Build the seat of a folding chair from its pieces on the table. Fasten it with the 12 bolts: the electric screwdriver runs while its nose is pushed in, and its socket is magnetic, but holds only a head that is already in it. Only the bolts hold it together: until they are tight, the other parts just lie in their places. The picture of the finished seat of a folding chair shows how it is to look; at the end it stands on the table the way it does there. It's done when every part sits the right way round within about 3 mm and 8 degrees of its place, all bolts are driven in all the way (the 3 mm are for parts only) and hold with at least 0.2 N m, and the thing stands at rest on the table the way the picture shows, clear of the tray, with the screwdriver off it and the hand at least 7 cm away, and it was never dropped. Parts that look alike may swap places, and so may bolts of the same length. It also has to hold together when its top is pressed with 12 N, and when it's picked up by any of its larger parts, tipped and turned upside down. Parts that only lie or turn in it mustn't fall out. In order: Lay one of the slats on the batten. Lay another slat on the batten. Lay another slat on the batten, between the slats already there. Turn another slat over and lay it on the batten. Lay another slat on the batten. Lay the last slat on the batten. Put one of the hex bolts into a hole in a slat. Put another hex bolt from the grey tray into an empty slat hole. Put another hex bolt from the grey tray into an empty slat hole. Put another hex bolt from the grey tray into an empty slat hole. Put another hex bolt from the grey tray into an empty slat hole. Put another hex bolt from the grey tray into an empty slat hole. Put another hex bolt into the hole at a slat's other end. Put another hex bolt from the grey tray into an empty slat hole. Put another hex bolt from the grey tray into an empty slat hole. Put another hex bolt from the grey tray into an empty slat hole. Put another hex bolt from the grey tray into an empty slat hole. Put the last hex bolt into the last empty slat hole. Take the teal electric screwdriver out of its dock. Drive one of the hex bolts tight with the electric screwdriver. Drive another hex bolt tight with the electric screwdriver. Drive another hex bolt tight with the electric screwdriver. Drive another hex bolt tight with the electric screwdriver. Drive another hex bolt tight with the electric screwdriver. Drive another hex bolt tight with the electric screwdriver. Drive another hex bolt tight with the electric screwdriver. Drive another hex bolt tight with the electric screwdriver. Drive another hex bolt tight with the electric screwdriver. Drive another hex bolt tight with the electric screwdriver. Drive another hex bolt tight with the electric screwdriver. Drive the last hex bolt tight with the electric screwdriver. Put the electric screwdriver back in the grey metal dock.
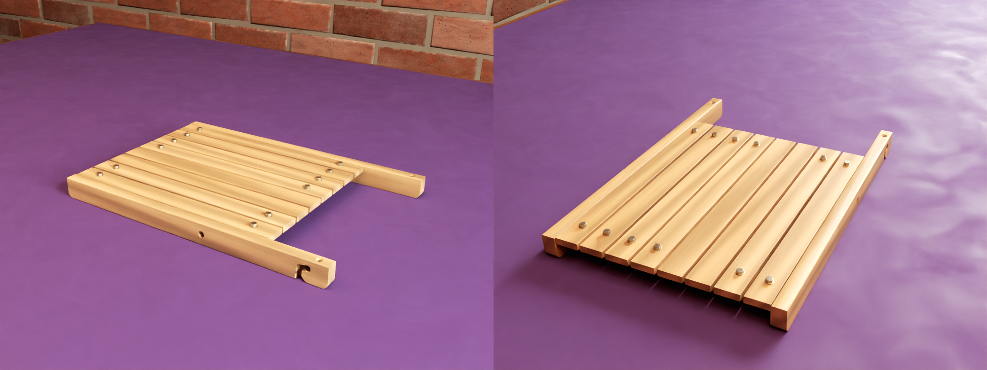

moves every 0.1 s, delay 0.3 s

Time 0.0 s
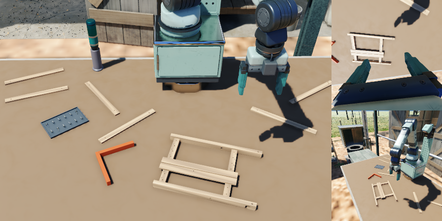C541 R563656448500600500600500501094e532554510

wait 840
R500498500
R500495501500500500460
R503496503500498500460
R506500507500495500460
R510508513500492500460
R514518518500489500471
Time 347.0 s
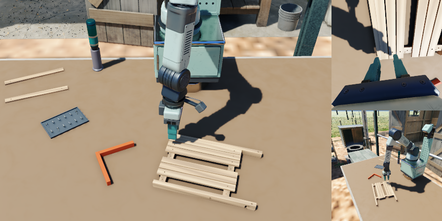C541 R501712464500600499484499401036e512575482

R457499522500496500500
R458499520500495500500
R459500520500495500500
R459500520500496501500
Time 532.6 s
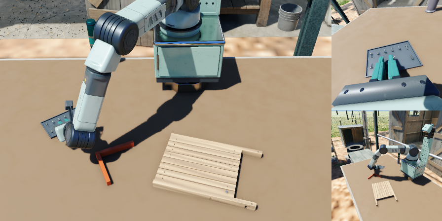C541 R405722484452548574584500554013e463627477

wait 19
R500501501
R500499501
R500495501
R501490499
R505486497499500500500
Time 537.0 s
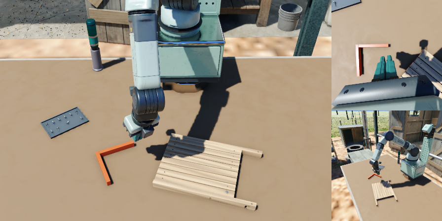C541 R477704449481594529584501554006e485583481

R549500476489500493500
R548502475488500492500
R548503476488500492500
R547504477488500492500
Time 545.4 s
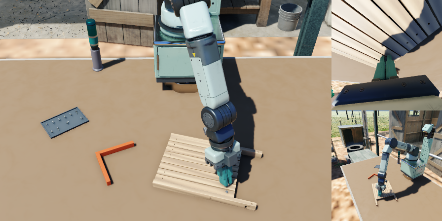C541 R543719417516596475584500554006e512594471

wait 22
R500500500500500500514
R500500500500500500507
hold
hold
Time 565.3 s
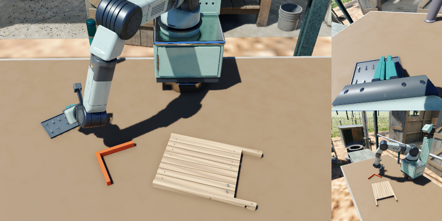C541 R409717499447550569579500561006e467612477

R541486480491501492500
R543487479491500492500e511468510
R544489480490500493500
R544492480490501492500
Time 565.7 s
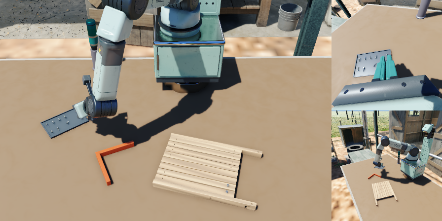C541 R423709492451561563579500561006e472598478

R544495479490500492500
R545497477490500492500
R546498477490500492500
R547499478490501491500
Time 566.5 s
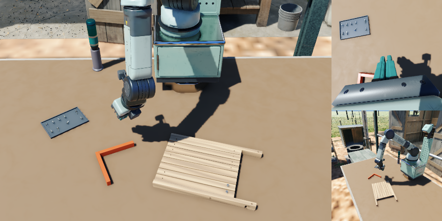C541 R463703474469586540579500561006e483579485

R547501478490500491500
R547501478489500492500
R548501478489501492500
R547501478490500491500
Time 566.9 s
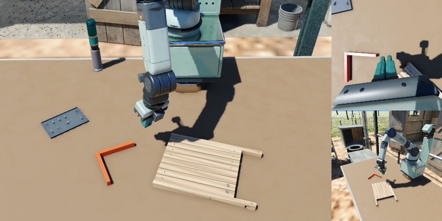C541 R484704464480595525579500561006e488575486

R548501477489500491500
R547501478489500492500
R546502478489500492500
R546503477489500492500
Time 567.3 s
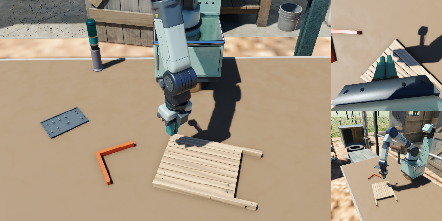C541 R505704455492599510579500561006e494574485

R547504477489500492500
R545505477490500492500
R543505477490500492500
R533506482492500494500
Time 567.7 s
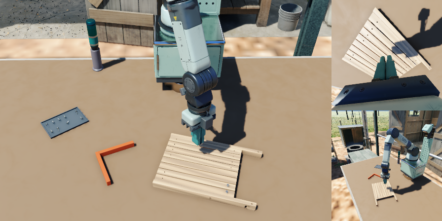C541 R525705445505600494579500561006e503575483

R524507487494500495500
R514507493496500497500
R506506498
hold
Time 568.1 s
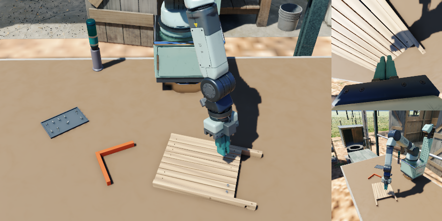C541 R543707436515597480579500561006e514579480

R500501500
hold
hold
hold
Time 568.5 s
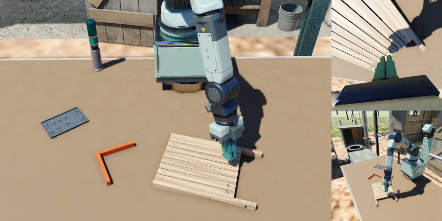C541 R547710434518596477579500561006e518581479

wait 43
R500501500
R500504500
R501509501
R501513501
R500514501
R500512501
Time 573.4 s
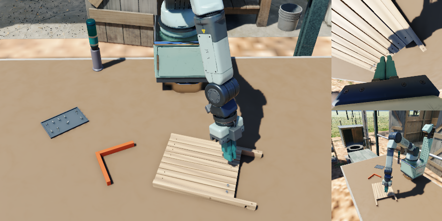C541 R547711434518596477579500561006e518581478

R500509501
R501505500
R500503500
R500503500
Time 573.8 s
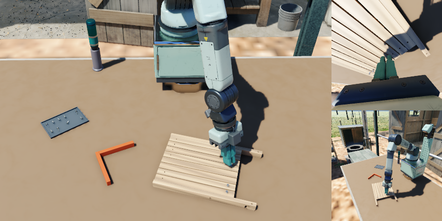C541 R547717435518596477579500561006e521585476

R500503500
hold
hold
hold
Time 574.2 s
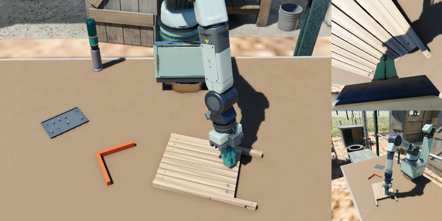C541 R548718435518596477579500561006e522587475

R499500500
R499500499
R500500499
R501500499
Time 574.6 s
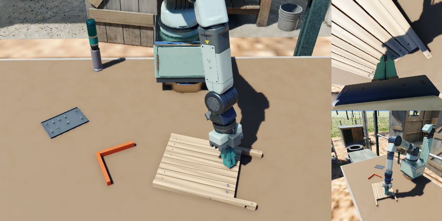C541 R548719435518596477579500561006e522587475

R501501500
hold
R500502500
hold
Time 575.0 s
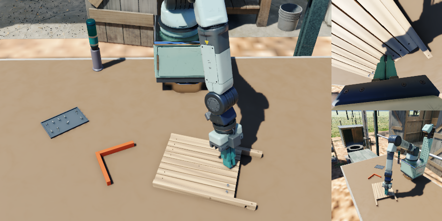C541 R548719434518596477579500561006e522587475

hold
hold
hold
hold
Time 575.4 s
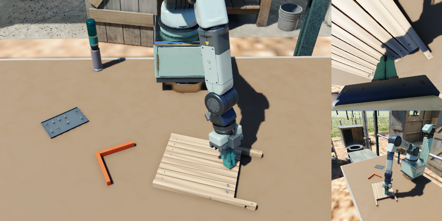C541 R548719434518596477579500561006e522588475

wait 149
R500500500500500500515
R500500500500500500507
hold
hold
hold
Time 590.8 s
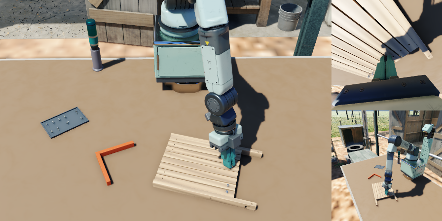C541 R548719434518596477579500561006e522588475

R500498500
R500495500
R498492501
R496488502501500501500
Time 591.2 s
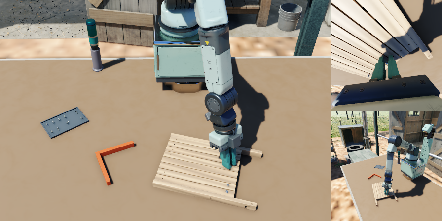C541 R548719434518596477579500561013e522588475

R490487505503500502500
R481487508505500503500
R470488513507500506500
R460489518510499508500
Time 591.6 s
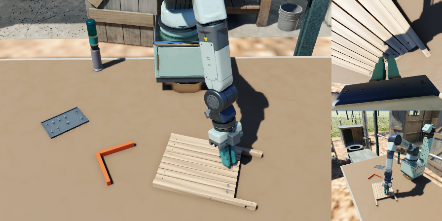C541 R547716435517596477579500561013e520585476

R456490519512499508500e463493506
R455491518512500508500
R455493518512500509500
R454495520512500510500
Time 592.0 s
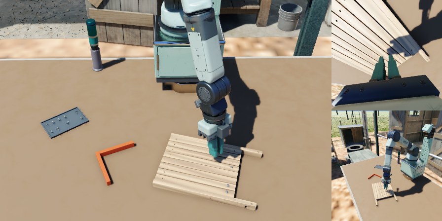C541 R534710440509599488579500561013e510580479

R453496520512500510500
R455497520512500509500
R455498520512500509500e484504501
R454498520512499509500
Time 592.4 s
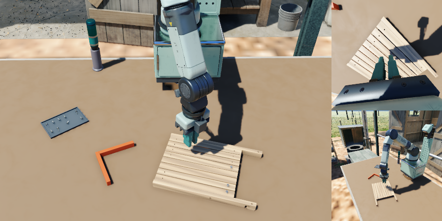C541 R514707448496600505579500561013e498578481

R454498520512500509500
R456498519512500510500
R457497519512500510500
R456497519512500510500
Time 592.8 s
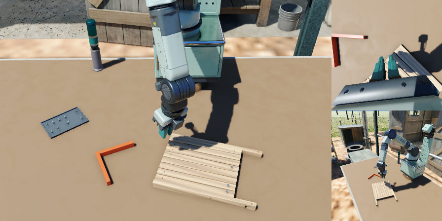C541 R494706457483596523578500562013e491579482

R455498518512499509500
R456499518512499509500
R455500518511500510500
R454502518511500510500
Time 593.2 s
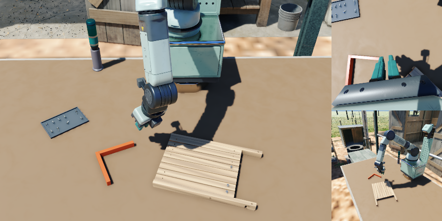C541 R475705465469587539579500562013e488582481

R456506517512500509500
R455508519512499510500e488528491
R456511519511499510500
R458513518511500509500
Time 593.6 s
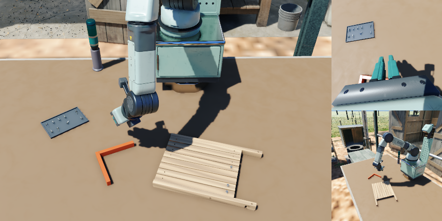C541 R455705473458574553578500562013e485588478

R466514514509500507500
R474514511507499506500
R483512507504499504500
R492509504502500502500
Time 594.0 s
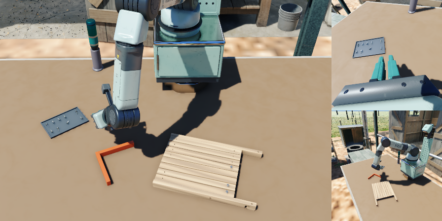C541 R436710481449557565578500562013e480602474

hold
R500502500
hold
hold
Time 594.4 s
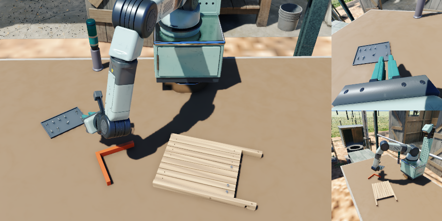C541 R428715485446549568578500562013e477611472

hold
hold
hold
hold
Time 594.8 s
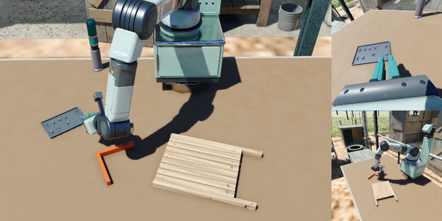C541 R428715485446549568578500562013e477612472

hold
hold
hold
hold
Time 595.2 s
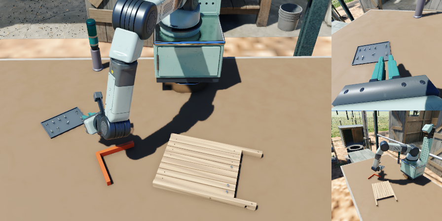C541 R428715485446549568578500562013e477612472

hold
hold
hold
hold
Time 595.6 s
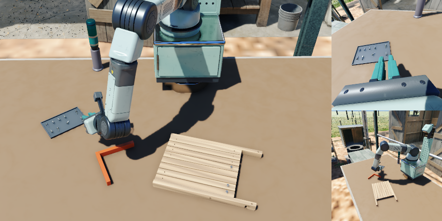C541 R428715485446549568578500562013e477612472

hold
hold
hold
hold
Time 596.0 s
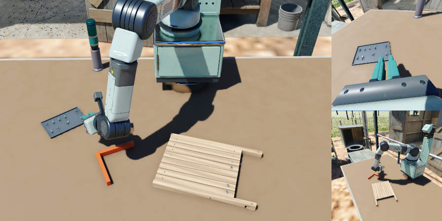C541 R428715485446549568578500562013e477612472

hold
hold
hold
hold
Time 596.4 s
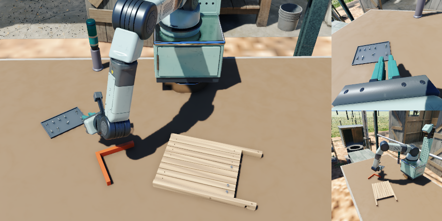C541 R428715485446549568578500562013e477612472

hold
hold
hold
hold
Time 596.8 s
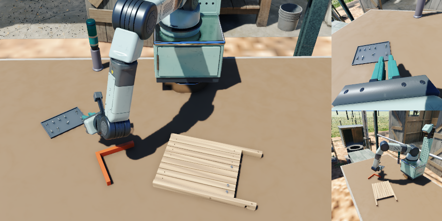C541 R428715485446549568578500562013e477612472

hold
hold
hold
hold
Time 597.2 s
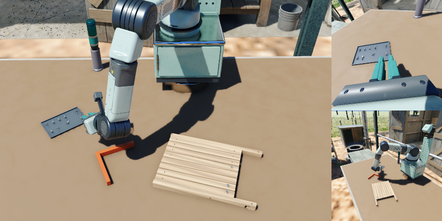C541 R428715485446549568578500562013e477612472

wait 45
R500500501
R498501503
R495502506500501500500
R491505510500502500500
R489507512500503500500
R487507514500503500500
R487506514500503500500
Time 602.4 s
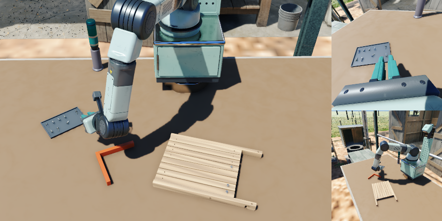C541 R426716486446549569579500562013e477612472

R489506512500503500500
R491506510500503500500
R495506506
R497505503
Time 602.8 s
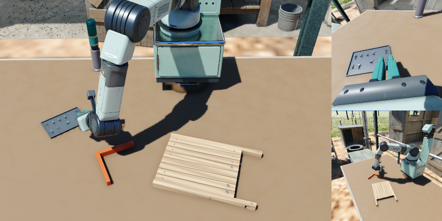C541 R421719492449549571582500558013e472615473

R499503501
R500501500500500500496
hold
hold
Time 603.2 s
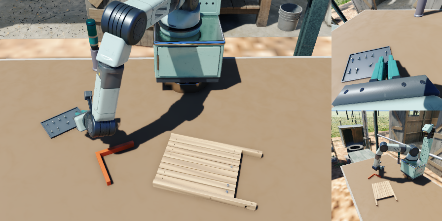C541 R419721495451549572583500556013e470617474

hold
R500501500500503500500
R499500499500512500500
R498500499500518500500
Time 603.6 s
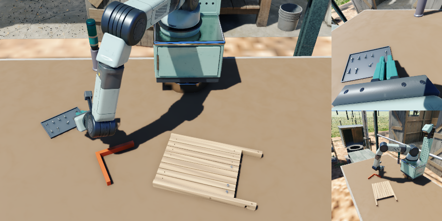C541 R419721495451549572583500556008e470617474

R499501500500513500500
R500503500
R500503500
R500502500500500500492
